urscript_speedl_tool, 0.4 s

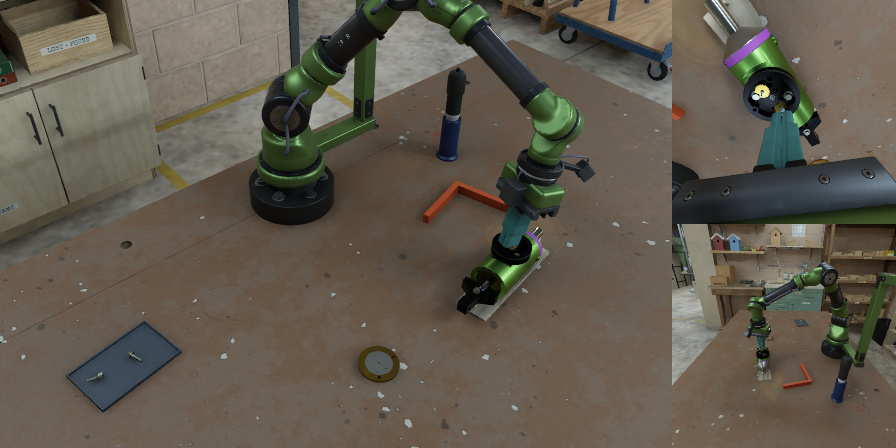R 289 757 841, -17 98 -8, 45 0 -89, 0. Camera 871, 0 65 76, 100 0 0

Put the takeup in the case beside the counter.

speedl(in_tool([0.005, 0.001, 0.013, -0.01, 0.01, 0.02]), a=5)
rq_move(254)
